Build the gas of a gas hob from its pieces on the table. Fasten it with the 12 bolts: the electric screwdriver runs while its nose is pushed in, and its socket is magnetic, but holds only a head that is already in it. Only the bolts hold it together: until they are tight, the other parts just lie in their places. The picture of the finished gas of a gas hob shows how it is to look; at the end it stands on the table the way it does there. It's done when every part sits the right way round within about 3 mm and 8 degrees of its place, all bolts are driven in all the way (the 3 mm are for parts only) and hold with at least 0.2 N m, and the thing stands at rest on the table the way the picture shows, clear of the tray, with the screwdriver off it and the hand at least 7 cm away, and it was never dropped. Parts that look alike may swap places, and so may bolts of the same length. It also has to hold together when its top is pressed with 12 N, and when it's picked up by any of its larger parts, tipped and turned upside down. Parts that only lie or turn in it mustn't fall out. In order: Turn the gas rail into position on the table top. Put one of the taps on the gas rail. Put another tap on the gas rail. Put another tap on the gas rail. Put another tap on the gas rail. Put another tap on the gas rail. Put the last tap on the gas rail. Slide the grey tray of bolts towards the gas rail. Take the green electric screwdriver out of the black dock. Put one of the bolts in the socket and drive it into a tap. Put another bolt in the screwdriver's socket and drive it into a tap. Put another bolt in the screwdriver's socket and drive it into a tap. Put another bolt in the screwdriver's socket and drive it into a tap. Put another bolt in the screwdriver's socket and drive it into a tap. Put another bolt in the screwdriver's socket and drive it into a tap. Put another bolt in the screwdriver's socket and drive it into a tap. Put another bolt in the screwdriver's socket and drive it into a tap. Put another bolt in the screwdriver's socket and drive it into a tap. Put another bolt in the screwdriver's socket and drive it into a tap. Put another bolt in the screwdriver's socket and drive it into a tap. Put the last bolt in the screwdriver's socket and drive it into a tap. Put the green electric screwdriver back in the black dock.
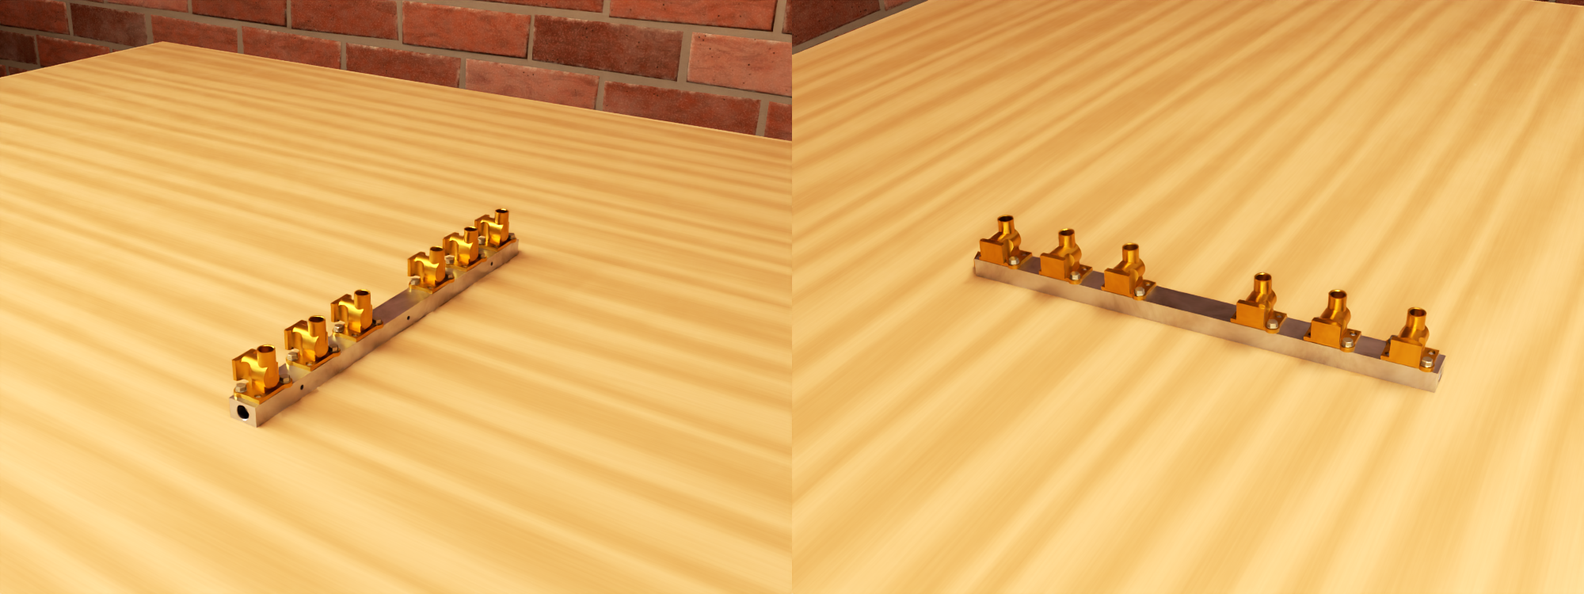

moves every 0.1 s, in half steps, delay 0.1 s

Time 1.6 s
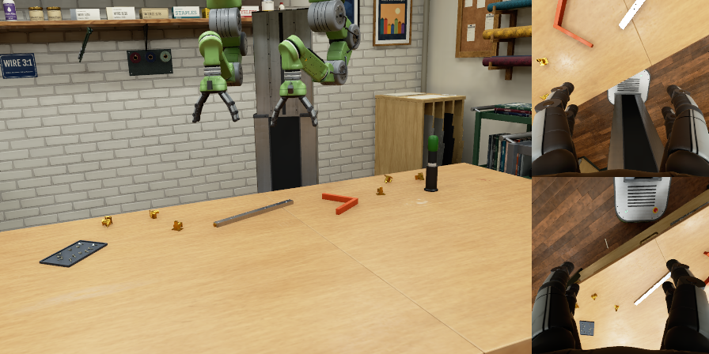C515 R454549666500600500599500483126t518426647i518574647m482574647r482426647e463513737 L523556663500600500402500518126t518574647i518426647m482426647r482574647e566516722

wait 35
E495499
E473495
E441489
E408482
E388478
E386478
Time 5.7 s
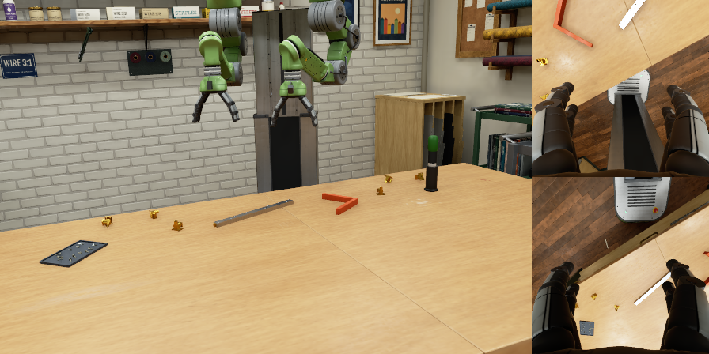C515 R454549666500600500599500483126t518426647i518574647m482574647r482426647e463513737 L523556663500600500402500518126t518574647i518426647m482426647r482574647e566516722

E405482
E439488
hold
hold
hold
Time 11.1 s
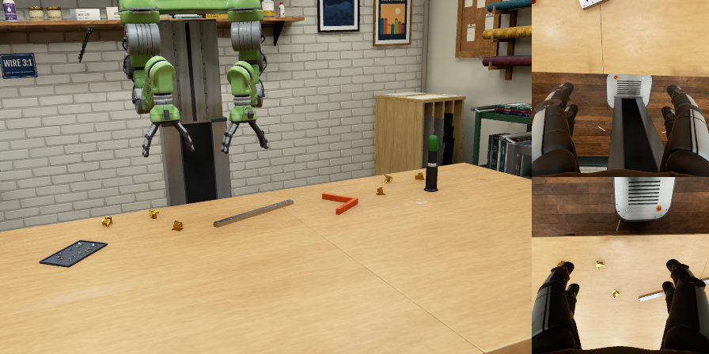C515 R417568625500600500593500537126t518426647i518574647m482574647r482426647e388532691 L478576659500600500407500463126t518574647i518426647m482426647r482574647e483535732

hold
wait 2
L504502501501500498500
L509506499500498496500
L517510496497498490500
L524512492496498488500
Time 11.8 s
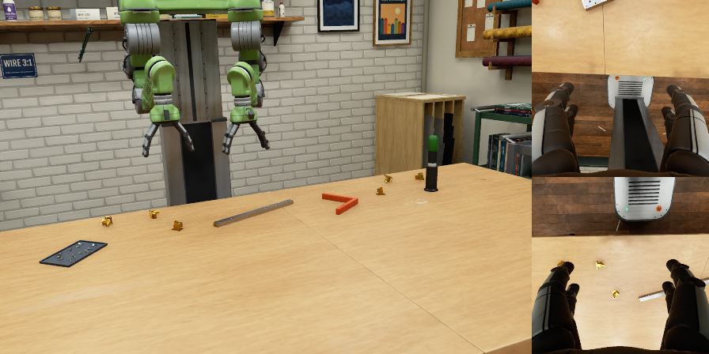C515 R417568625500600500593500537126t518426647i518574647m482574647r482426647e388532691 L480576659502600500407502463126t518574647i518426647m482426647r482574647e483536732

L534516490496496483500e501502503
L541520488495496479500
L546522486492496476500e500504504
L552522482489496472500
L558520478486496469500e502508505
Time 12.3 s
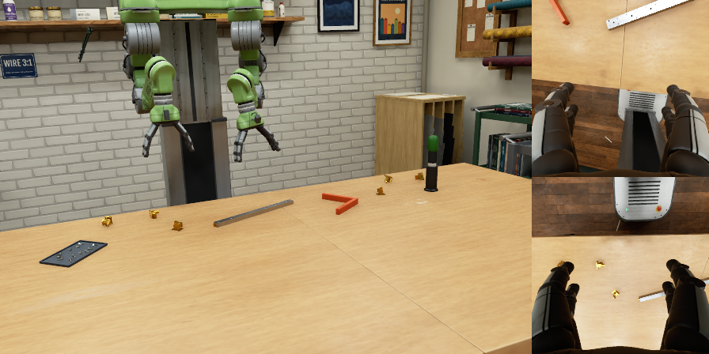C515 R417568625500600500593500537126t518426647i518574647m482574647r482426647e388532691 L491581655520598496410516459126t518574647i518426647m482426647r482574647e483537732

L561518470485496466500
L561518466482498465500e502510505
L561514460478500463500
L559510454474504462500e502510507
L554502444470506462500
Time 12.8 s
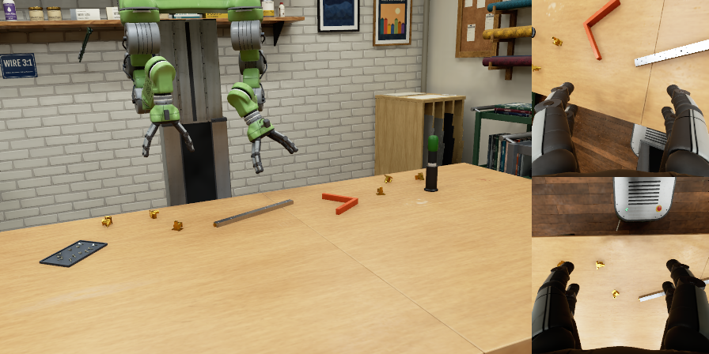C515 R417568625500600500593500537126t518426647i518574647m482574647r482426647e388532691 L508586645548586483419536453126t518574647i518426647m482426647r482574647e484540732

L545494434465510463500e501512503
L535484423461516463500
L520474411456520463500e501514496
L502458396452526464500
L481444385447534466500e499514480
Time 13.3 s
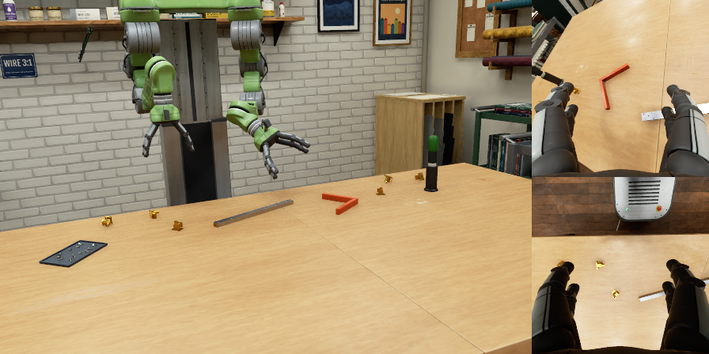C515 R417568625500600500593500537126t518426647i518574647m482574647r482426647e388532691 L518580621568551448427545448126t518574647i518426647m482426647r482574647e484545730

L453432374445542470500
L423424369446550474500e496514462
L391420369449558478500
L361426374455566482500e492512450
L340440387465572484500
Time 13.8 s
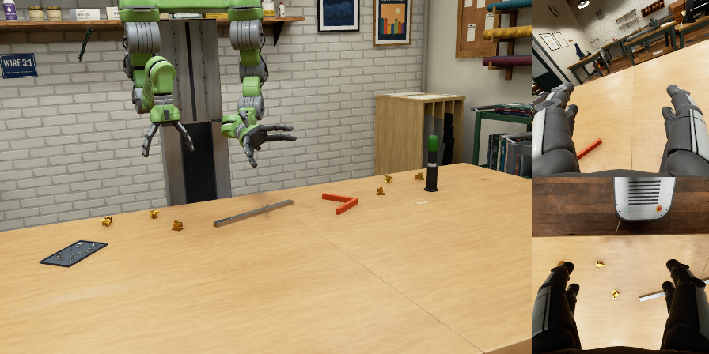C515 R417568625500600500593500537126t518426647i518574647m482574647r482426647e388532691 L499562589547509412418541460126t518574647i518426647m482426647r482574647e483548722

L328462402477576489500e487504439
L328488419491576490500
L334512435507574492500
L349532451519570495500
L369548466528564494500e489486435
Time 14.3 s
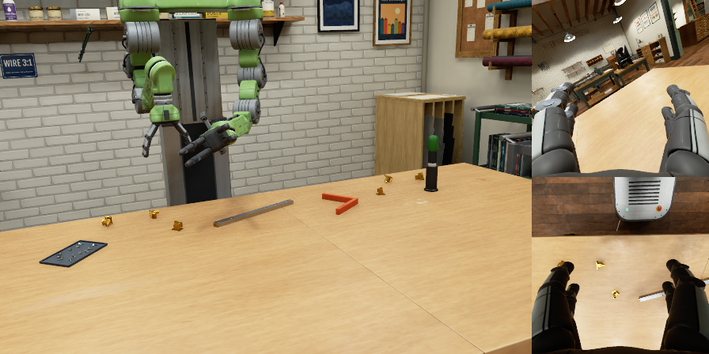C515 R417568625500600500593500537126t518426647i518574647m482574647r482426647e388532691 L451558565481501402413545517126t518574647i518426647m482426647r482574647e479548702

L394562480537556493500e491490436
L419574487547546490500e491484436
L441572496549538489500
L463576507553530486500e494474439
L481572514554524483500
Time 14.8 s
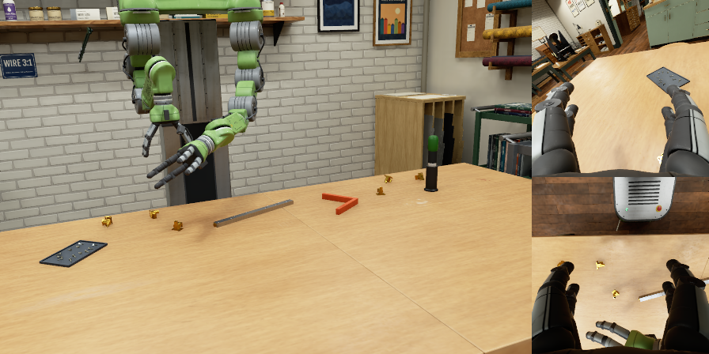C515 R417568625500600500593500537126t518426647i518574647m482574647r482426647e388532691 L430576562449533421430537561126t518574647i518426647m482426647r482574647e477544689

L500568517553518480500e494474444
L515558521552512477500
L528552526551506475500e496474451
L539542526547500473500
L547536527544498475500e497474458
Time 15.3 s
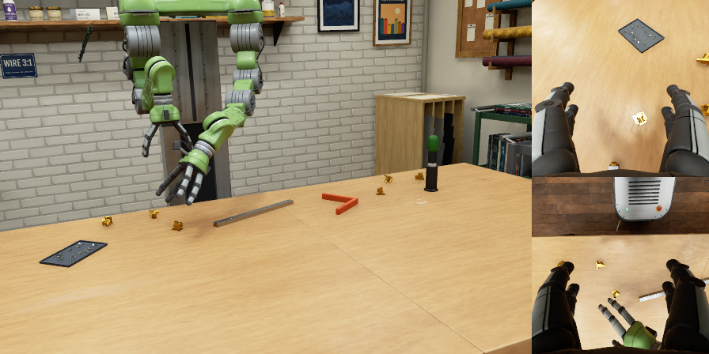C515 R417569625500600500593500537126t518426647i518574647m482574647r482426647e388533691 L434595569454576454442513581126t518574647i518426647m482426647r482574647e475537673

L550522526540496475500
L552516527536494475500
L549508524529494475500e497476471
L547506523526494478500
L542500519521494480500
